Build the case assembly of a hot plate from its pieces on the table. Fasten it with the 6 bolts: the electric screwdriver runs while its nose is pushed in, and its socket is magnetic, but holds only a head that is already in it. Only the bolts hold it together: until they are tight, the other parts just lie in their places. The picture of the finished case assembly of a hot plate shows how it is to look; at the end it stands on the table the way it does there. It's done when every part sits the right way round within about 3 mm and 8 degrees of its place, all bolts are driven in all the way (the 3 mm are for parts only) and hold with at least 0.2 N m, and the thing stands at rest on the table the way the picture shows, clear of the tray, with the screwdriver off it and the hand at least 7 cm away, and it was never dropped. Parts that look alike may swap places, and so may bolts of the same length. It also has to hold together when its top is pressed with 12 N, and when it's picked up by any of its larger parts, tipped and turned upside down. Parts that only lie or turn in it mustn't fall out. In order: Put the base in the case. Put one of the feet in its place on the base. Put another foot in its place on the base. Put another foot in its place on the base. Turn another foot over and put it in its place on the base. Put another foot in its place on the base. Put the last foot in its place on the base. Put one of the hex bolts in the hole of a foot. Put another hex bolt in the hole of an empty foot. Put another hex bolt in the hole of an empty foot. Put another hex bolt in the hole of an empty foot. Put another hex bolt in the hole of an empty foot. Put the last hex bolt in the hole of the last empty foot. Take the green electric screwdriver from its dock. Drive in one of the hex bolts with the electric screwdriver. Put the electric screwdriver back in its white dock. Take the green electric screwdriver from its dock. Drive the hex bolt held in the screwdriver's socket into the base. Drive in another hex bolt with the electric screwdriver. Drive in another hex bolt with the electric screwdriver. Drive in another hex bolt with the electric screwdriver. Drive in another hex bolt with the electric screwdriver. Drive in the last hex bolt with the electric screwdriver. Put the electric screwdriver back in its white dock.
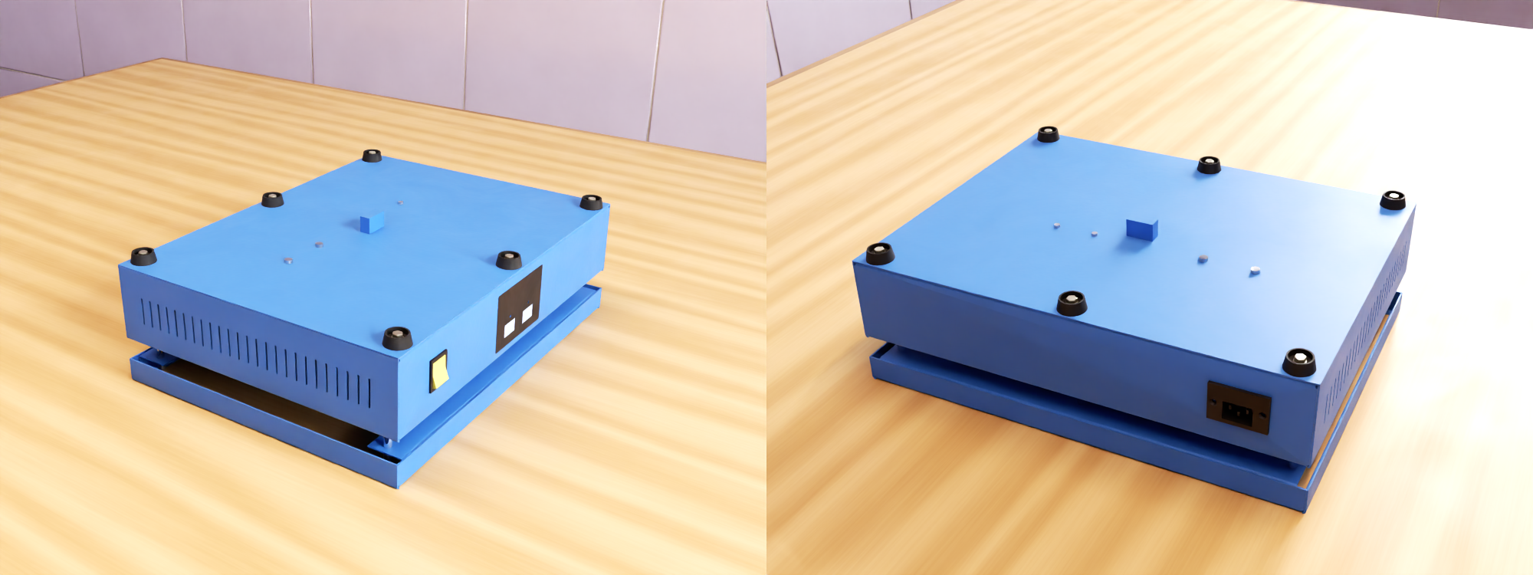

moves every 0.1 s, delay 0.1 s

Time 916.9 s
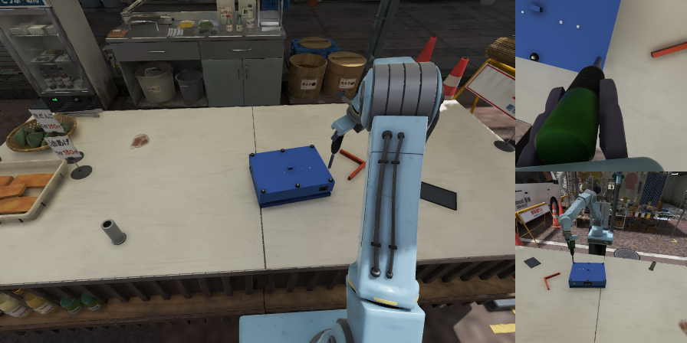C545 R576628413478594526574499567030e560544332

R505504474499489500500
R503505486499494500500
R502504495
R501502499500499501500
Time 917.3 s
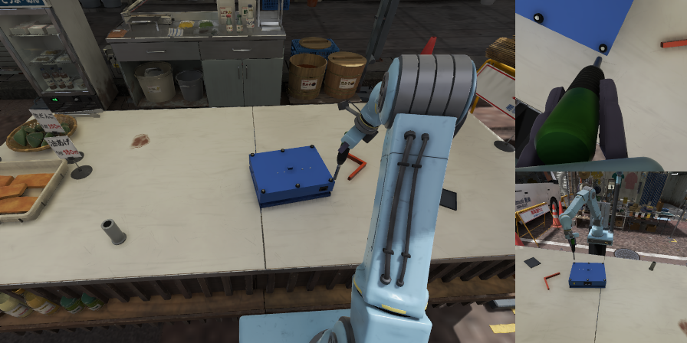C545 R577630405476594522566500575030e562542328

R500500500
R500499500500500500500
hold
hold
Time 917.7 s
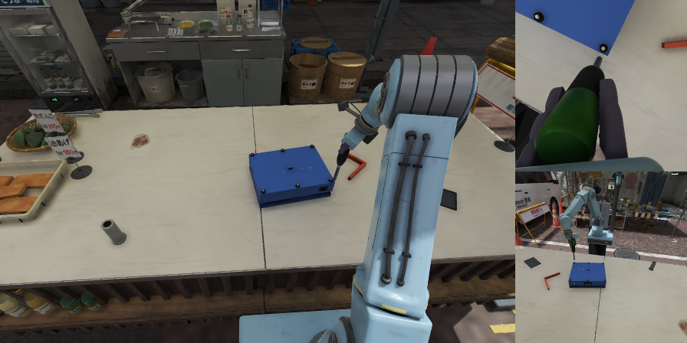C545 R577631405475594522566500575030e562542328

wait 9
R500500502
R499501504
R497502507
R496503508
